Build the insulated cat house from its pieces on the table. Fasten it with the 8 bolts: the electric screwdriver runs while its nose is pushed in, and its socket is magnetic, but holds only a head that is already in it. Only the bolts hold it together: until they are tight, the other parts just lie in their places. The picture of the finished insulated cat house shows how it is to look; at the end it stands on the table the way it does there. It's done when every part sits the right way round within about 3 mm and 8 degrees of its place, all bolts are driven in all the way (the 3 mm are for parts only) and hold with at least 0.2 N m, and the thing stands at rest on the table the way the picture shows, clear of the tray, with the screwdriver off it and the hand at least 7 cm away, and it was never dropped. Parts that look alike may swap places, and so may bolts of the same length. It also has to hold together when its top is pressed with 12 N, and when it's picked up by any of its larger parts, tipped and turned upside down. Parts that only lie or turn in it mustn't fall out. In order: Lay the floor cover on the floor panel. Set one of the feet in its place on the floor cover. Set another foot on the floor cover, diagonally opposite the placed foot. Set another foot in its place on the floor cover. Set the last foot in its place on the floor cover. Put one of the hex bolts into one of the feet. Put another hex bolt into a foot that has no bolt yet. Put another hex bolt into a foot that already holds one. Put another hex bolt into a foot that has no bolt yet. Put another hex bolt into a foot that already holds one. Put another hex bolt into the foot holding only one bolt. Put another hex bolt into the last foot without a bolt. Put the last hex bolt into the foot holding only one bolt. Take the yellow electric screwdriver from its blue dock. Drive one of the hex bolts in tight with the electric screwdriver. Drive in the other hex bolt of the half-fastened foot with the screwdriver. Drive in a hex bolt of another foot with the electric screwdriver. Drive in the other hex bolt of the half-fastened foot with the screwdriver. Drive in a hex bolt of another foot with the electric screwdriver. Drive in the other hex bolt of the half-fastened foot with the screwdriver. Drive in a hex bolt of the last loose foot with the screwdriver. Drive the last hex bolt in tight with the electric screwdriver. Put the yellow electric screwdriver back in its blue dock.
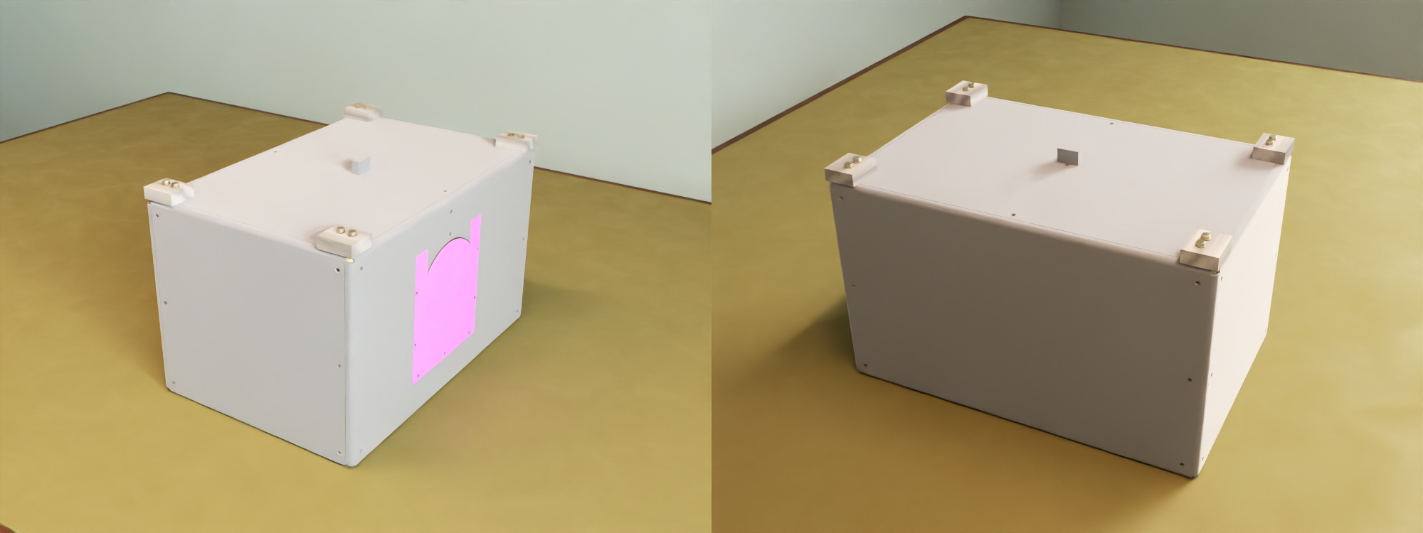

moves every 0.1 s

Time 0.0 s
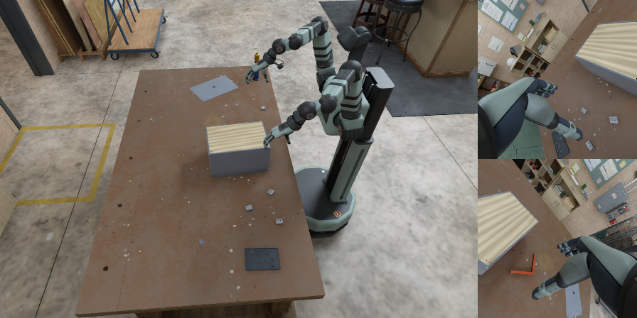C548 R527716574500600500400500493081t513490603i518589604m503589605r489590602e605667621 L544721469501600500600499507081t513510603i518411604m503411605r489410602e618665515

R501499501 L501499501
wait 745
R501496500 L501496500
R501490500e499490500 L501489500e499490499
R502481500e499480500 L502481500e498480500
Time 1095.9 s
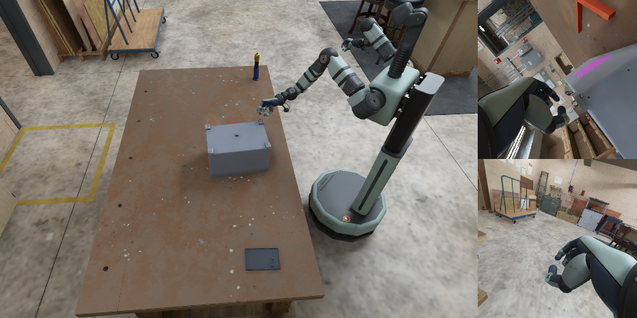C548 R681756731443581514495480598005t514526591i515552592m505536562r492534555e684684659 L535757556458530414590503457005t514473591i515448592m506464562r491466556e613686580

hold
hold
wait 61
R501496498 L500497499
R501490498e499492500 L500491499e499492500
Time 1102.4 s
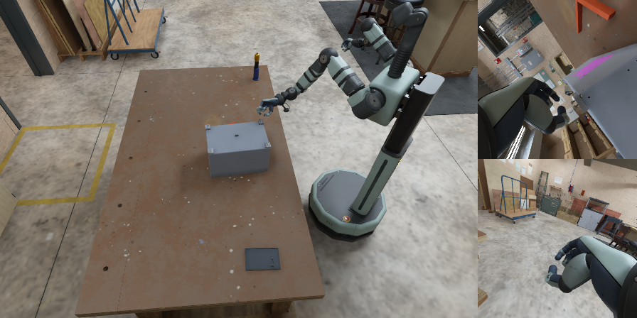C548 R681756731443581514495480598005t514526591i515552592m505536562r492534555e684684659 L535756556458530414590503457005t514473591i515448592m506464562r491466556e613686579

R500482498e499484500 L501483498
R500479498e499480501 L501479498e498480500
R501482498 L501482498
R501488499e499490501 L500489499
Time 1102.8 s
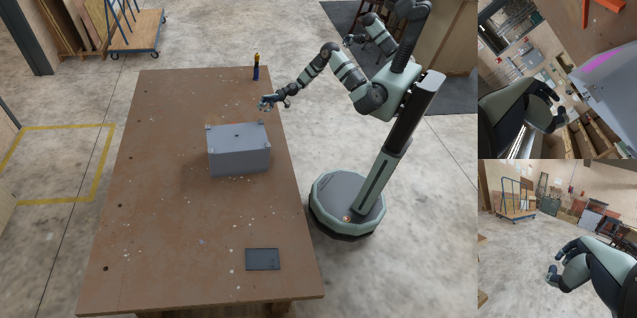C548 R682748731442581514495480598005t514526591i515552592m505536562r492534555e684677659 L535749556458530414590503457005t514473591i515448592m506464562r491466556e613679579

L500496499
hold
hold
hold
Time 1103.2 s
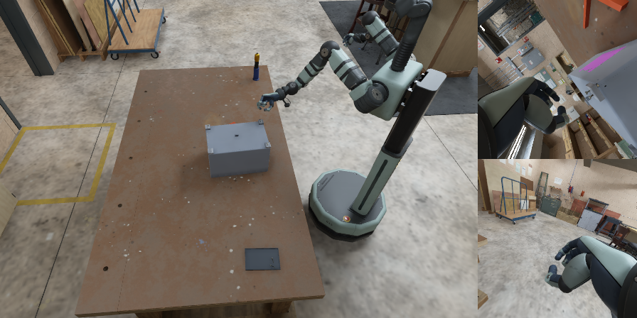C548 R681747731443581514495480598005t514526591i515552592m505536562r492534555e684675659 L535748556458530414590503457005t514473591i515448592m506464562r491466556e613678579

hold
hold
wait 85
B499503502
B497511506
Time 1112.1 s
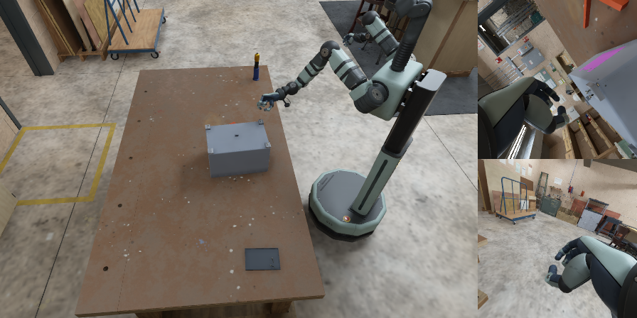C548 R681747731442581513495480598005t514526591i515552592m505536562r492534555e683675659 L535748556458530414590503457005t514473591i515448592m506464562r491466556e613678579

B494523513
B490535520
B487545526
B485554531
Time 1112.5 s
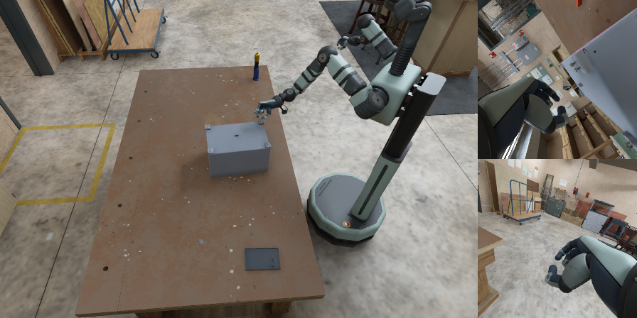C548 R669748721442581511491480598005t514526591i515552592m505536562r492534555e672675645 L530748539462530413592503461005t514473591i515448592m506464562r491466556e605678562

B483560534
B481563536
B481564537
B482562536
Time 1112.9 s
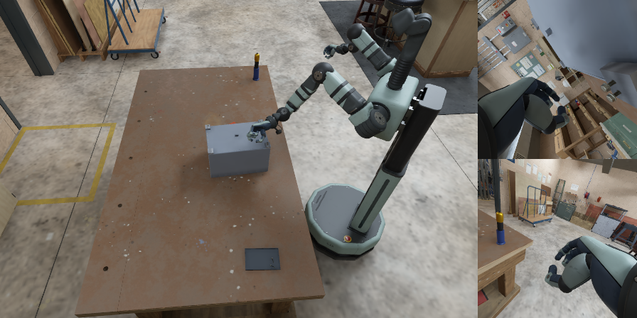C548 R639747688441581504480480596005t514526591i515552592m505536562r492534555e652675617 L521748492472530409596503471005t514473591i515448592m506464562r491466556e595677527

B483558534
B485551530
B487544525
B490533519
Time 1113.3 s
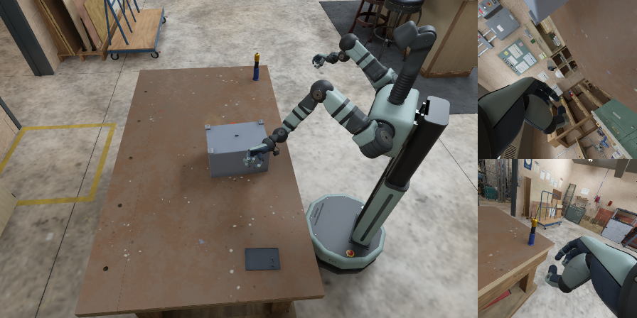C548 R618747660441581500471480594005t514526591i515552592m505536562r492534555e638675592 L518748454480530407598503480005t514473591i515448592m506464562r491466556e588678497

B494521512
B498510506
B500508504
B500516509
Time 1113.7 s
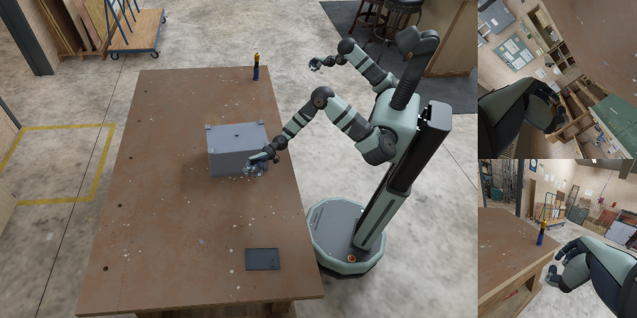C548 R613747653441581498469480593005t514526591i515552592m505536562r492534555e634675584 L518748445482530406598503482005t514473591i515448592m506464562r491466556e587678488

B500529516
B500542524
B499552530
B498560534
